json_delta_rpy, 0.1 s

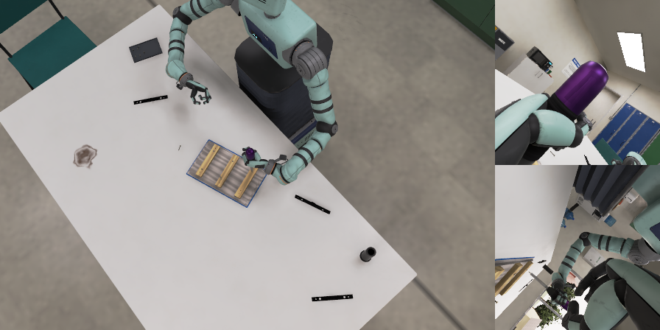R 448 -7 162, 54 83 -13, -84 54 0, 2, tips 15 29 90, 15 51 91, 5 36 62. L 447 283 207, -19 -98 11, -98 18 -12, 0, tips 31 -53 87, 16 -28 62, 5 -27 61. Base. Camera 833 875 1909, -19 -29 -94, -76 65 -5

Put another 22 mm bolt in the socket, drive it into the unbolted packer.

{"right": {"grip": 0.02}, "left": {"position": {"x": -0.1, "y": 1.1, "z": 2.2}}}
